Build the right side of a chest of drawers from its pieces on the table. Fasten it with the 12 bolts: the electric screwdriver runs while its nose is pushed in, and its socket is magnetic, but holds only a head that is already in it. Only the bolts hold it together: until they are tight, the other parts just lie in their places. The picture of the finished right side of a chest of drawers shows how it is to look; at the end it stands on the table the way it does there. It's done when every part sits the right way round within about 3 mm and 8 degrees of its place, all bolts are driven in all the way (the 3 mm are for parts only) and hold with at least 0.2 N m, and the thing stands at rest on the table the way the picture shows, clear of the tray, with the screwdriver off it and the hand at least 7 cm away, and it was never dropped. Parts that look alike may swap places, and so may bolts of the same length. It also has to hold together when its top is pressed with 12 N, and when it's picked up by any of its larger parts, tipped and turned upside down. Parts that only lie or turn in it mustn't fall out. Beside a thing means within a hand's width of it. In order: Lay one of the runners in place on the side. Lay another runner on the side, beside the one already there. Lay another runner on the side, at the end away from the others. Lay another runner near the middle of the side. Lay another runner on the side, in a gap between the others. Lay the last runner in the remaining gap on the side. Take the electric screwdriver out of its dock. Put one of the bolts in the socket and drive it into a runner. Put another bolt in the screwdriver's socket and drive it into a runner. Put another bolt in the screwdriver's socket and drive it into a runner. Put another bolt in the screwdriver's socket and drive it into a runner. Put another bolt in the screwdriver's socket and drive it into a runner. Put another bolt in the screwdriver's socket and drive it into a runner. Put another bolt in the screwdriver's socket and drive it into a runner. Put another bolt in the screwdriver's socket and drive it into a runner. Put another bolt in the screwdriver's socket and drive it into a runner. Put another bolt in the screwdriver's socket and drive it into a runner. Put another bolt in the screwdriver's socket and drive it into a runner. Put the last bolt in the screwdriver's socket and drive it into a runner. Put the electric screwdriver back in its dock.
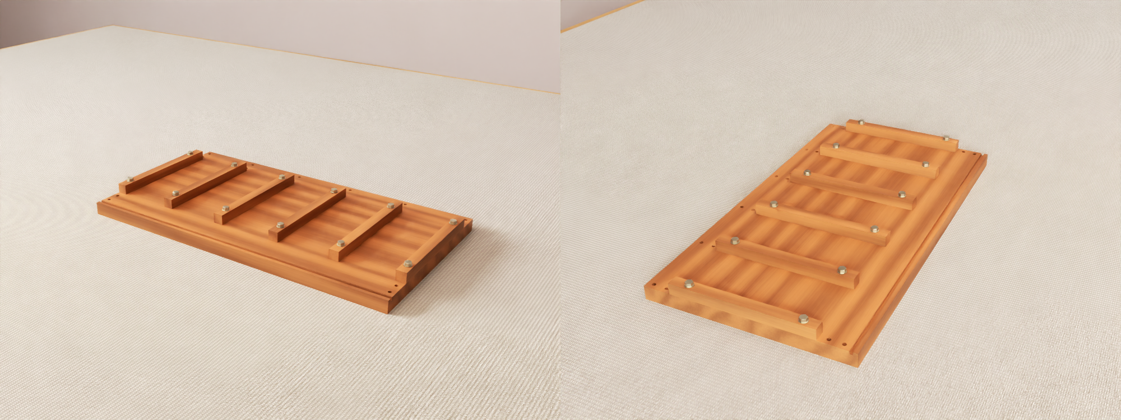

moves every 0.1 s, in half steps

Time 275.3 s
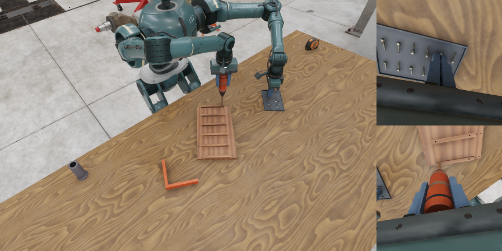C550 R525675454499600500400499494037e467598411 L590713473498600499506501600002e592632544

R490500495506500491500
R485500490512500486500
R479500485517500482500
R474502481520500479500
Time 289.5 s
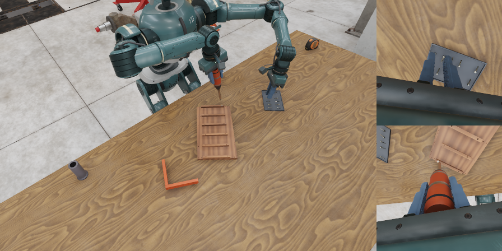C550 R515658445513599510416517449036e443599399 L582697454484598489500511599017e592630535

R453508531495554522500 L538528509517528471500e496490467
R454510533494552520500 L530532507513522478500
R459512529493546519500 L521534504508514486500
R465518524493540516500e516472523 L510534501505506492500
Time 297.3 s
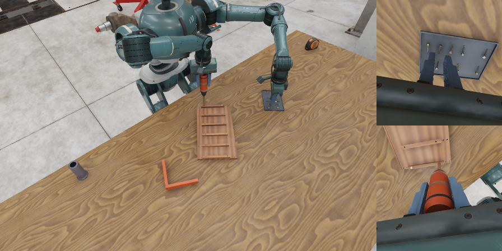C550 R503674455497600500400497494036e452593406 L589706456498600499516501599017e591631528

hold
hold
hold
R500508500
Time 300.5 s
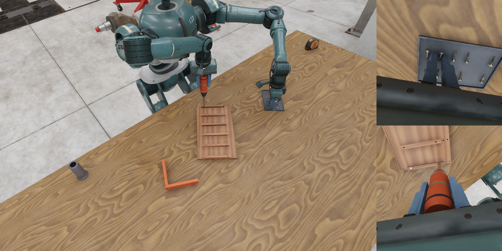C550 R503675455497600500400497494036e453593405 L588713455498600499515501599009e591634527

R498506501 L500504500500500500491
hold
hold
R500506500501502502500
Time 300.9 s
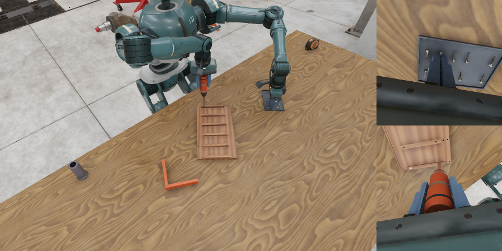C550 R503675455498600500400498493036e452593405 L588713455498600499515501599002e591634527

hold
hold
hold
hold
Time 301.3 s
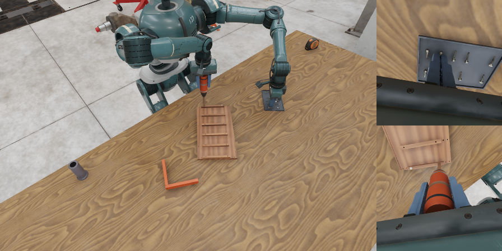C550 R503675455497600500400497494036e452593405 L588713455498600499515501599002e591634527

hold
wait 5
R498502501
R498500501
R498498497504500500500e490498495
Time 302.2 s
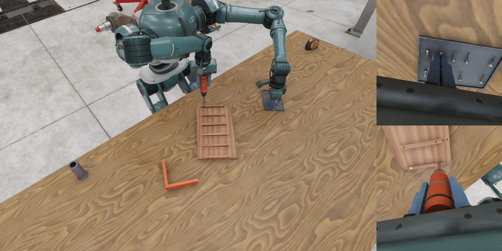C550 R503675455498600500400498494036e452593405 L588713455498600499515501599002e591634527

R495498491508500498500
R492498484516500495500
R491498477521500492500
R490500471525502492500
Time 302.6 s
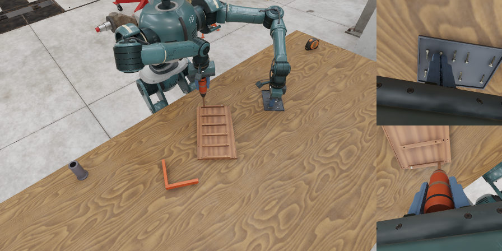C550 R501675451502599510400502494037e443597400 L588713455498600499515501599002e591634527

R490500469527500491500
R491504466528500488500
R492504467526500489500 L498502501
R491502470523500491500 L498494501
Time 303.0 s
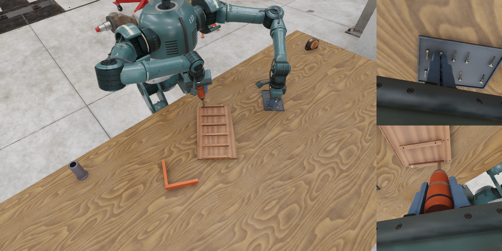C550 R499676445509595531401511495037e427608394 L588713455498600499515501599002e591634527

R491494477516502492500 L497482502
R493480485509502495500 L496464500498498504500
R499466491504500495500 L489454497495492508500
R514452492500500496500e494478506 L476456496490484515500
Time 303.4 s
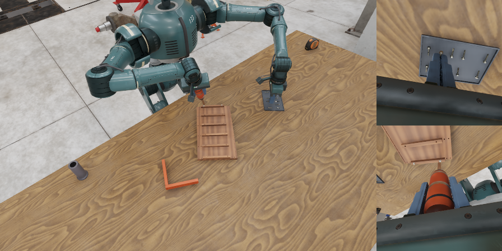C550 R498672441513591539401516496036e420611393 L587706455496600497512503599002e591631529

R526444489497502495500 L462462491486476523500e504492526
R548438483497502490500 L452472487482470532500
R565440479495502489500 L447482486482466536500
R580446477494504487500 L444488485483464541500
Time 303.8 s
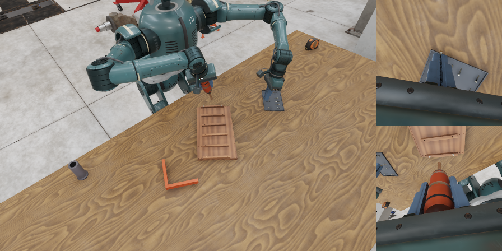C550 R508660437519591536402521497036e424606394 L576700452477596482489515598002e592632535

R585450479492504484500 L441486484485464544500
R585452479494504483500 L439486484486466546500
R581458479495504484500e547480511 L439484484489468547500
R567474483494504487500 L441482484491468547500
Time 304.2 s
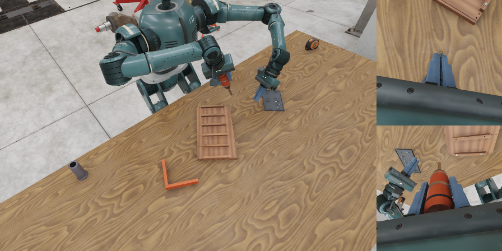C550 R526650433530590532405532499036e435602397 L563697449454581464458516589002e591636542

R549492489495504491500 L447482486491472547500
R534512498497502495500 L452482490494476544500
R523520503 L460482492497480537500
R511516503 L474488495498488527500
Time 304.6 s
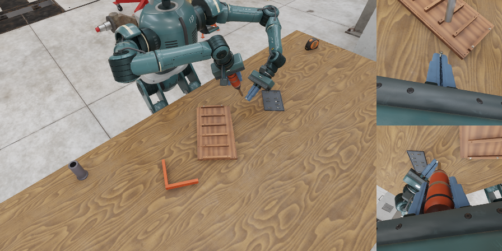C550 R535651432534589529407536499036e441602398 L552692446439562450439503579002e591641546

R504508502 L485494498498494515500
L495498499500496507500
hold
hold
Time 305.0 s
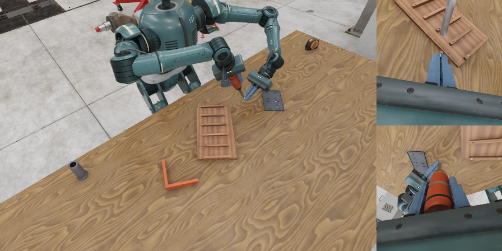C550 R535653432534589529407536499036e442603398 L550692445436556448436498577002e590642547

R500498500502500499500
hold
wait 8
L499498498
L497496499
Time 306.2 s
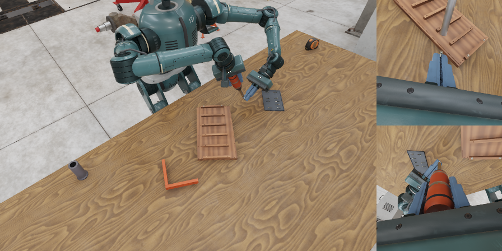C550 R535653432535589529407536500036e442603397 L550691445436556448436498577002e590642547

L495492496
L495486491
L493482488
L491482489
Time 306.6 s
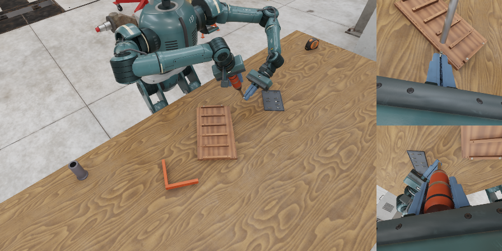C550 R535653432535589529407536500036e442603397 L549689444436557448436499577002e591641545

L492484491
L494486494
L495490496
L496492498
